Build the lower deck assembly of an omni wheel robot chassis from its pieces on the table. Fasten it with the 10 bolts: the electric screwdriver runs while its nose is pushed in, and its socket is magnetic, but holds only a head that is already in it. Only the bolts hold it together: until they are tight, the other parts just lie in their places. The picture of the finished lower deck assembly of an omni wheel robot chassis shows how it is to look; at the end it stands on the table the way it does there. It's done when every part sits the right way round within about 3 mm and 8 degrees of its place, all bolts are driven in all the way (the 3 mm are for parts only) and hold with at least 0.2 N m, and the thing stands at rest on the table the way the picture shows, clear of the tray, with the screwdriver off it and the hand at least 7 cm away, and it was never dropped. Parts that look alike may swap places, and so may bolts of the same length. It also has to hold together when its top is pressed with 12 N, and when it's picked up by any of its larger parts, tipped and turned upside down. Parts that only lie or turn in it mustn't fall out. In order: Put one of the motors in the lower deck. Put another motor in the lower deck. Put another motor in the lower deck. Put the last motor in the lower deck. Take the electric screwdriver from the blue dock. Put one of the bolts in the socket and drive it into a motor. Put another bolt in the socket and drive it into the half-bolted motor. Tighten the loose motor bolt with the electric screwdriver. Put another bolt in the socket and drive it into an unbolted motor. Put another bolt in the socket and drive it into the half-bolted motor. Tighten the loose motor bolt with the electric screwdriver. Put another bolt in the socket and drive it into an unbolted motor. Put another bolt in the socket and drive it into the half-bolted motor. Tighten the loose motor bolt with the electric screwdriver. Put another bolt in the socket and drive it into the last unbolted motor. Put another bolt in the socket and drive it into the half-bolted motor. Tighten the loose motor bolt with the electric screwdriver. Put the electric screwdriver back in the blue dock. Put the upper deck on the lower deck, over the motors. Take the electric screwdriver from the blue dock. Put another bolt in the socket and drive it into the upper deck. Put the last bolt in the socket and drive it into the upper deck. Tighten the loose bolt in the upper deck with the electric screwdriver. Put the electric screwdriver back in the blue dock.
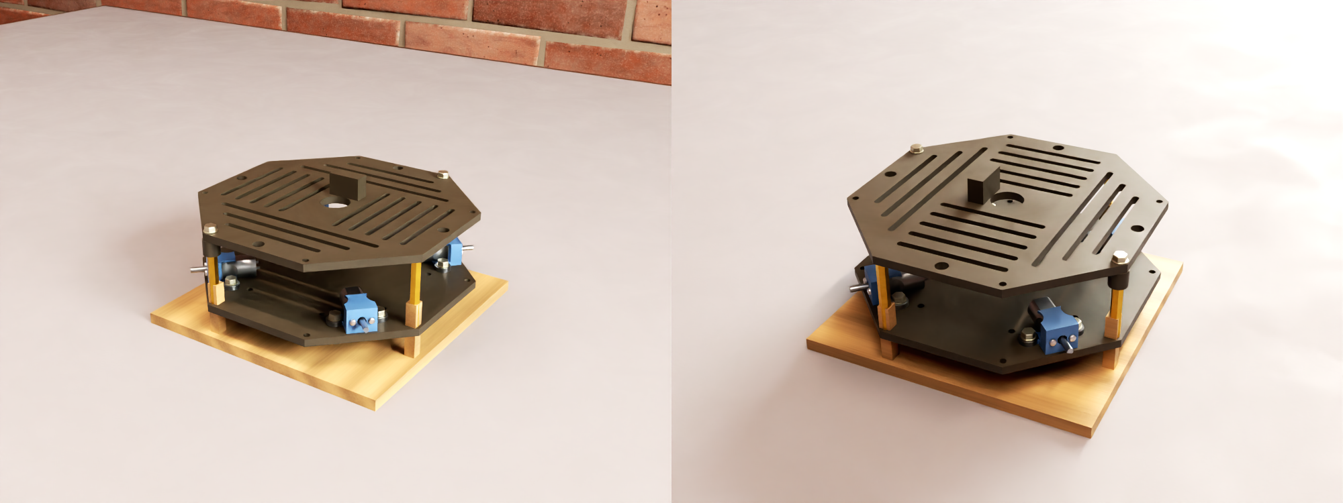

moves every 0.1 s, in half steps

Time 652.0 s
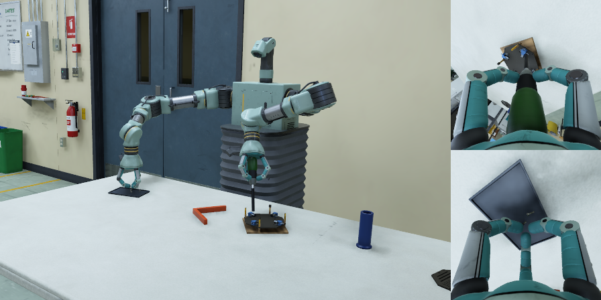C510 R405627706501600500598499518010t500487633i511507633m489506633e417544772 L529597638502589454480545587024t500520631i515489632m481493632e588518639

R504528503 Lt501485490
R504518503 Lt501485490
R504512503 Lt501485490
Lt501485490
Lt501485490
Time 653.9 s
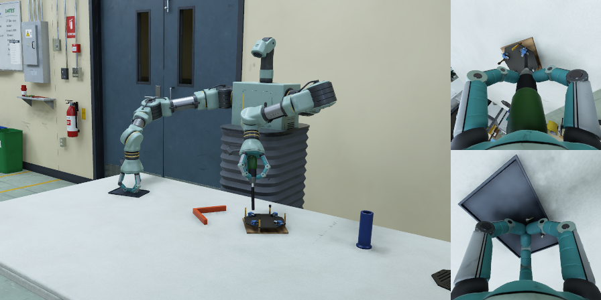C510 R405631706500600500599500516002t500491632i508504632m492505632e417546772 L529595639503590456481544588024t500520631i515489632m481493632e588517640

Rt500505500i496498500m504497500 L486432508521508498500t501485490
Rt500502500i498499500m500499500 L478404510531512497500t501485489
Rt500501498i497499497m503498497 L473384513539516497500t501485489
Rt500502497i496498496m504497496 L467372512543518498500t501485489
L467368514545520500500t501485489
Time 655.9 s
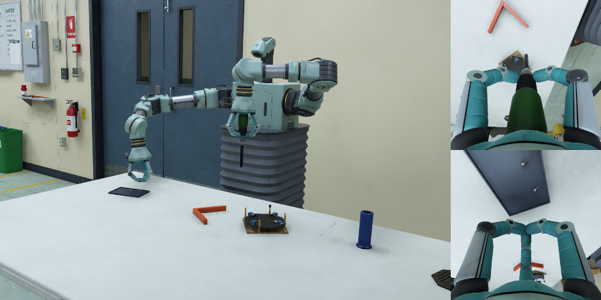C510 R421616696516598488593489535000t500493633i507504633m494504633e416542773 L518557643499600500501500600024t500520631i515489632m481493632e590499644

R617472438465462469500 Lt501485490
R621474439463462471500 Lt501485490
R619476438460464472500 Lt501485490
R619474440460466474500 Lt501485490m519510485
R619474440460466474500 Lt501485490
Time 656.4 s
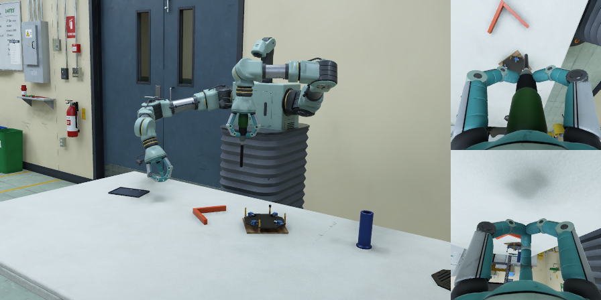C510 R444611683540587471578485560000t500493633i507504633m494504633e418548771 L518557643499600500501500600024t500520631i515489632m481493632e590499644

R619474438458468476500 Lt501485490
R617476438455470478500 Lt501485490
R617478440453470477500 Lt501485490
R614478443451472479500 Lt501485490
R616478442451474481500 Lt501485490
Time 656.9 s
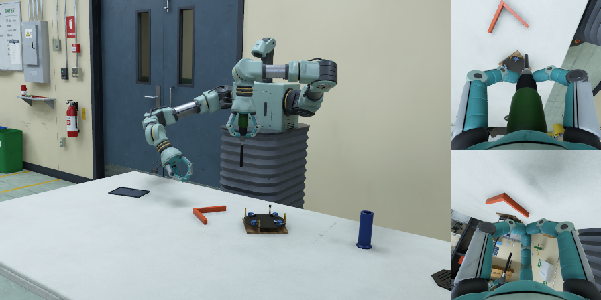C510 R468607670559569458562496579000t500493633i507504633m494504633e422559766 L518557643499600500501500600024t500520631i515489631m481493632e590499644

R617478440449476481500 Lt501485490
R617478438448478482500 Lt501485490
R617478438446480482500 Lt501485490
R615478438446482484500 Lt501485490
R615476438446484484500 Lt501485490
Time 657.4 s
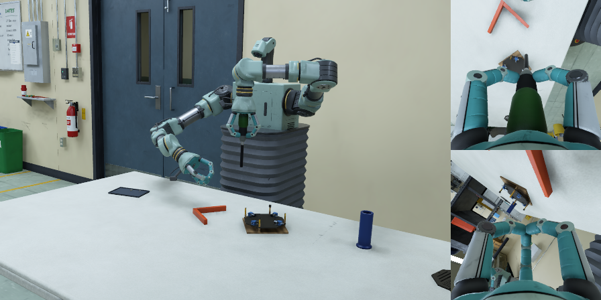C510 R491602657573544447550518585000t500493633i507504633m494504633e431573758 L518557643499600500501500600024t500520631i515489631m481493632e590499644

R613476437444486486500 Lt501485490
R615478438444488486500 Lt501485490
R606480442448492486500 Lt501485490
R595482448453494487500 Lt501485490
R573484458463496491500 Lt501485490
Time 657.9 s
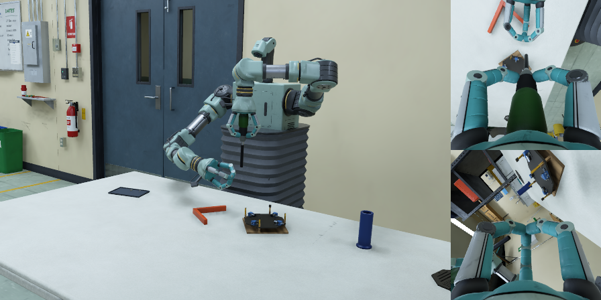C510 R512597645580517443546543577000t500493633i507504633m494504633e448588749 L519558643499600500501500600024t500520631i515489631m481493632e590499644

R550488470475498493500 Lt501485490
R529492485484500497500 Lt501485490
R513494494492500499500 Lt501485490
R504496501 Lt501485490
Lt501485490
Lt501485490
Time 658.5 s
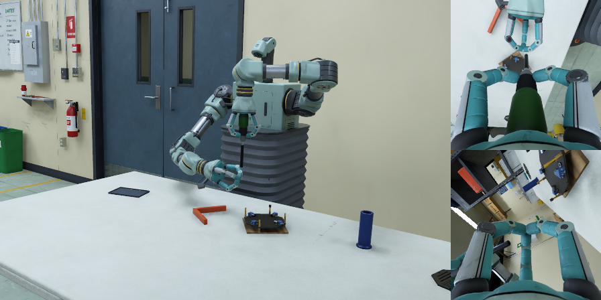C510 R517596642581510442547549574000t500493633i507504633m494504633e456592746 L519558643499600500501500600024t500520631i515489631m481493632e590499644

Lt501485490
Lt501485490
Lt501485490
Lt501485490
Lt501485490
Lt501485490
Lt501485490
Lt501485490
Lt501485490
Lt501485490
Lt501485490
Lt501485490
Lt501485490
Lt501485490
Lt501485490
Lt501485490
Lt501485490
Lt501485490
Lt501485490
Lt501485490m520509486
Lt501485490
Lt501485490m520509485
Lt501485490
Lt501485490
Lt501485490
Lt501485490
Lt501485490
Lt501485490
Lt501485490
Lt501485490
L500496502500498500500t501485490
L498504500500482498500t501485490
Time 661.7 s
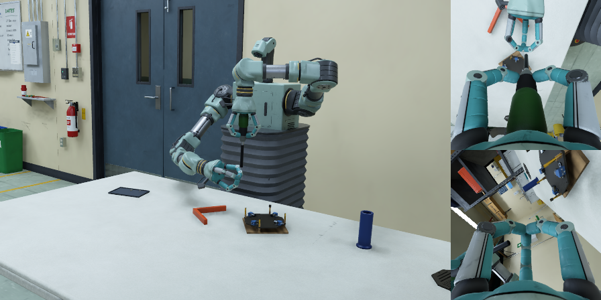C510 R517596642581510442547549574000t500493633i507504633m494504633e456592746 L519558643499600500500500600024t500520631i515489632m481493632e590499644

L496516497500462498500t501485490
L493528495500442498500t501485490
L491536494500430500500t501485490
L491530496500442500500t501485490
L494522499500462500500t501485490
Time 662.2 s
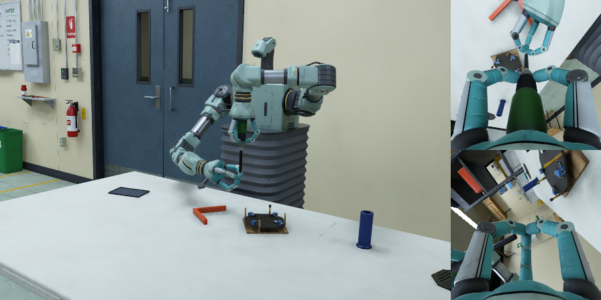C510 R517596642581510442547549574000t500493633i507504633m494504633e456592746 L517563642500600501467499594024t500520631i515489632m481493632e588503643

L498512502t501485490
L499506504498492500500t501485490
L500502502t501485490
Lt501485490
L500498502500492500500t501485490
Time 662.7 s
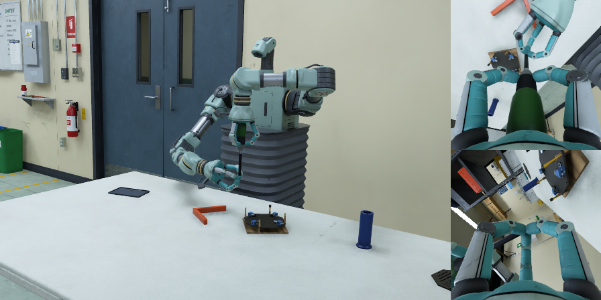C510 R517597642581510442547549574000t500493633i507504633m494504633e456592746 L517565641500600500459500591024t500520631i515489631m481493632e588504642

L501498504500486500500t501485490
L501498506500484500500t501485490
Lt501485490
L497498504500506500500t501485490
L496498501500522500500t501485490
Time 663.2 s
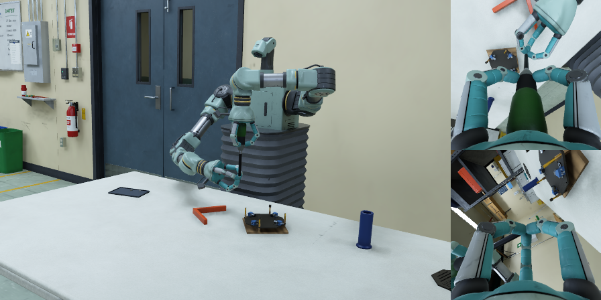C510 R517597642581510442547549574000t500493633i507504633m494504633e456592746 L517566642500600500452500588024t500520631i515489631m481493632e588505642

L496500501500528500500t501485490
L498500502500524500500t501485490
L500500502500508500500t501485490
L502498502500492500500t501485490
L502494502500486500500t501485490
